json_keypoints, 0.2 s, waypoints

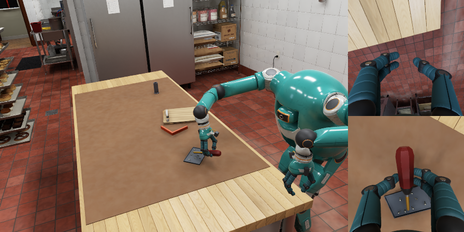R 559 -63 828, -15 21 -97, 87 49 -3, 24, tips 0 -21 145, 12 21 146, -12 21 146. L 411 399 893, 0 0 -100, -96 27 0, 29, tips 0 24 145, 12 -22 146, -12 -23 146. Base. Camera 1092 1040 1669, -26 -85 -45, -94 33 -7
{"right": {"points": [577.0, -88.1, 944.0, 539.6, -74.0, 828.7, 578.4, -52.4, 827.3], "thumb": [0.0, -20.8, 145.0], "index": [11.5, 20.6, 146.1], "middle": [-11.5, 20.7, 146.3]}, "left": {"points": [410.2, 398.8, 1013.0, 386.9, 405.4, 892.9, 434.3, 392.0, 893.1], "thumb": [0.0, 23.9, 145.5], "index": [11.5, -22.3, 146.4], "middle": [-11.5, -22.7, 146.4]}, "base": [0.0, 0.0, 0.000]}

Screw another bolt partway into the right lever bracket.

{"right": {"points": [574.0, -91.5, 942.9, 543.4, -73.8, 827.3, 568.7, -59.8, 826.4], "thumb": [0.0, 1.3, 135.8], "index": [11.5, 3.2, 139.6], "middle": [-11.5, 2.6, 140.1]}, "left": {"points": [410.1, 398.7, 1013.2, 386.6, 405.1, 893.2, 434.1, 391.7, 893.3], "thumb": [0.0, 23.8, 145.5], "index": [11.5, -23.2, 146.3], "middle": [-11.5, -22.8, 146.4]}, "base": [0.0, -0.3, 0.000]}
